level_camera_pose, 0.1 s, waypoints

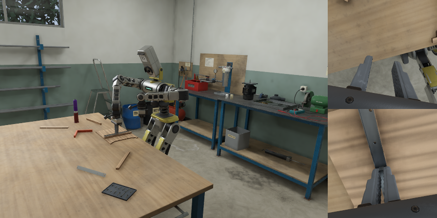R -368 663 1788, 0 100 0, -59 0 81, 7. L -147 536 1616, 0 100 0, -11 0 99, 34. Base. Camera 708, 1 25 97, 100 -3 0
R408666697500600500441500581007 L463634654500600500489500599034 B500500500

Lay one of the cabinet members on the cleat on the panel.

R408667697500600500441500581004 L463634654500600501490499599034 B500500499
